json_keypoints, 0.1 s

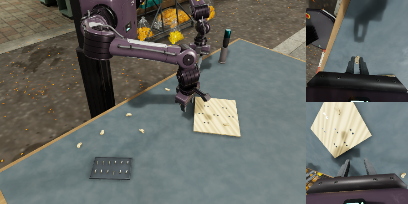R 505 -289 100, 0 34 -94, -35 -88 -32, 44. L 481 91 72, 0 -26 -97, 100 -4 1, 13. Base. Camera 617 -1091 772, -24 73 -64, 95 31 -1
{"right": {"points": [505.8, -330.5, 213.0, 516.6, -260.8, 110.7, 494.1, -317.5, 90.0]}, "left": {"points": [481.2, 121.6, 187.7, 498.0, 90.3, 71.8, 464.6, 91.6, 71.5]}, "base": [0.0, 0.0, 0.000]}

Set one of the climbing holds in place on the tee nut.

{"right": {"points": [507.0, -329.3, 211.4, 521.7, -247.5, 119.0, 491.3, -297.7, 92.3]}, "left": {"points": [485.6, 115.0, 189.3, 501.1, 64.1, 80.7, 471.2, 69.8, 78.1]}, "base": [-0.1, -0.1, 0.000]}
